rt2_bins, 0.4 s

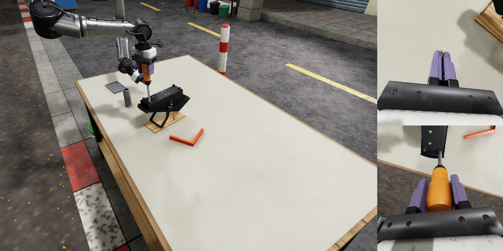R 537 -224 342, -1 0 -100, 100 2 -1, 37. L 314 67 99, 79 22 -57, 26 -97 0, 2. Base. Camera 1166 -1004 788, -37 70 -61, 88 47 0

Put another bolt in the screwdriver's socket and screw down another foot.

0 128 128 132 128 128 128 255 128 128 128 128 128 128 255 128 128 128
